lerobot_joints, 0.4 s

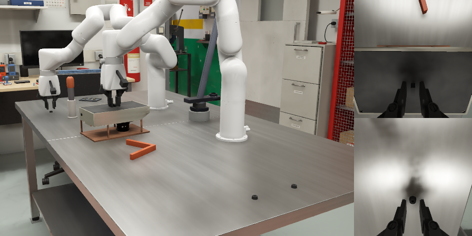R joints 23 42 -48 106 40 51 -135, 584 -513 43, 0 0 -100, 100 0 0, 25. L joints 33 9 6 122 -2 50 -44, 436 27 139, 0 0 -100, 100 9 0, 25. Camera 983 1499 439, -48 -84 -23, -87 50 0
{"right_j1.pos": 22.6, "right_j2.pos": 42.5, "right_j3.pos": -48.0, "right_j4.pos": 105.6, "right_j5.pos": 40.2, "right_j6.pos": 50.6, "right_j7.pos": -135.1, "right_grip.pos": 28, "left_j1.pos": 32.7, "left_j2.pos": 8.9, "left_j3.pos": 6.5, "left_j4.pos": 121.6, "left_j5.pos": -1.8, "left_j6.pos": 49.7, "left_j7.pos": -44.5, "left_grip.pos": 28}

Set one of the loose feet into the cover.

{"right_j1.pos": 21.9, "right_j2.pos": 43.6, "right_j3.pos": -46.6, "right_j4.pos": 105.8, "right_j5.pos": 41.2, "right_j6.pos": 49.3, "right_j7.pos": -135.6, "right_grip.pos": 28, "left_j1.pos": 32.7, "left_j2.pos": 8.9, "left_j3.pos": 6.5, "left_j4.pos": 121.6, "left_j5.pos": -1.8, "left_j6.pos": 49.7, "left_j7.pos": -44.5, "left_grip.pos": 28}
